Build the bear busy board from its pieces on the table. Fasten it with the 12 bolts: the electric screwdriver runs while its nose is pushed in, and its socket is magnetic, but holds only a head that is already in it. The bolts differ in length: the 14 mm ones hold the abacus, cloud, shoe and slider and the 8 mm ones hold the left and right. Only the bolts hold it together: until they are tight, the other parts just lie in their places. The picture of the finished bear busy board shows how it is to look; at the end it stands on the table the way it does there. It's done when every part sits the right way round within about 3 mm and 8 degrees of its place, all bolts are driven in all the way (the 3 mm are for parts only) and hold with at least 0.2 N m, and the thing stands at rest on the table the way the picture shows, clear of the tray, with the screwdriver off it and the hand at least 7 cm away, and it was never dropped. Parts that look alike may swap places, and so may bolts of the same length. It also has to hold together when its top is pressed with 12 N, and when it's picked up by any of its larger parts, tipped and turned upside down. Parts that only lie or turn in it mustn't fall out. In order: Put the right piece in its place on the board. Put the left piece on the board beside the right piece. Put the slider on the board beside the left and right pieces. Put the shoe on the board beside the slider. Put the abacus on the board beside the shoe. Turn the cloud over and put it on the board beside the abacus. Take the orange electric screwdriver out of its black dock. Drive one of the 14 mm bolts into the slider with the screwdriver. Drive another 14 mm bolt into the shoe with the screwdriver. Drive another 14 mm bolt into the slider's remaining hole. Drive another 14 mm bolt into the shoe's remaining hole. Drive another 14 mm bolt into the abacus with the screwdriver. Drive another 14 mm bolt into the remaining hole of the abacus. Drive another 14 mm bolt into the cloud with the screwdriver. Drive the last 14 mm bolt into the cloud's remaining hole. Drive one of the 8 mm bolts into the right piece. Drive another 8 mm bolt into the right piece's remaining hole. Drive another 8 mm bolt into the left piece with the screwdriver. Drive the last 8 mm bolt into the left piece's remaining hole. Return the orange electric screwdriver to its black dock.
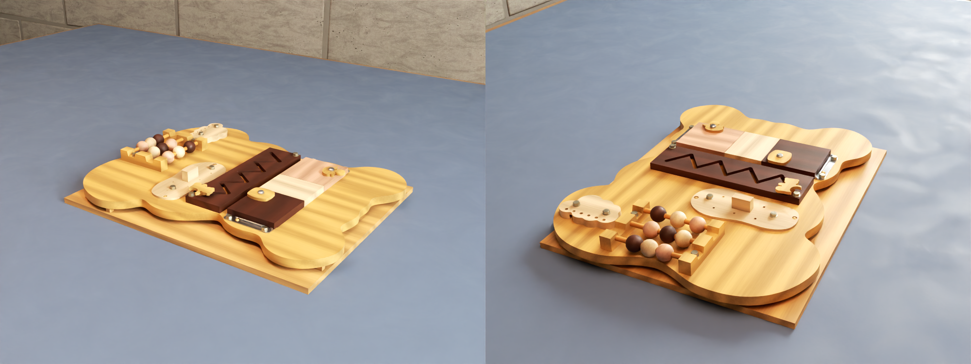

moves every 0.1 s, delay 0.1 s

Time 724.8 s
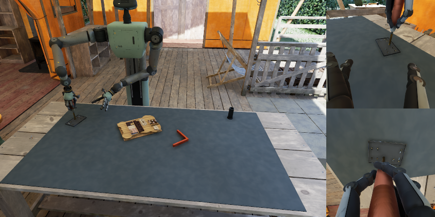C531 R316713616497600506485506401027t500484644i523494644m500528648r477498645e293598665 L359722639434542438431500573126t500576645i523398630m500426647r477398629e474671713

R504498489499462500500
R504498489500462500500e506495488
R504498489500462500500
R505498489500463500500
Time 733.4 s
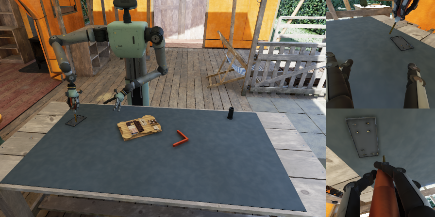C531 R324706603496594466583484447027t500485644i523494644m500529648r477498645e287597680 L392718629434542438431500573126t500576645i523398630m500426647r477398629e506670712

R503502518486539483500 L550495485e543493492
R504503518485539481500 L551495485
R504504519485538478500 L548495486
R503505520485538476500 L546495488
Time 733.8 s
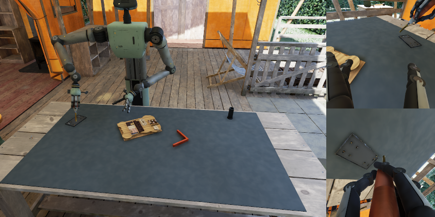C531 R325708611494586449532453418026t500485644i523494644m500529648r477498645e285600694 L413717622434542438432500573126t500576645i523398630m500426647r477398629e524665708

R502509520485537474500e500505513 L548495488
R503511520484535473500 L549494487
R502511518484532473500 L548495486
R503513518485530472500 L547496486
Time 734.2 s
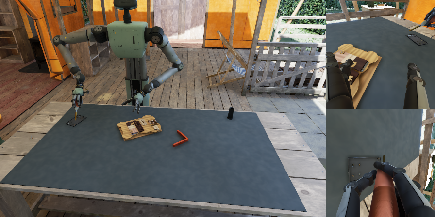C531 R326712619493574434464436432026t500485644i523494644m500529648r477498645e285604698 L434714616434542438432500573126t500576645i523398630m500426647r477398629e540656705

R504514518484529471500 L548495485e533476488
R505516520484529468500e510536488 L550494485
R505517520484527466500 L548494485
R505517517484524468500 L545496486
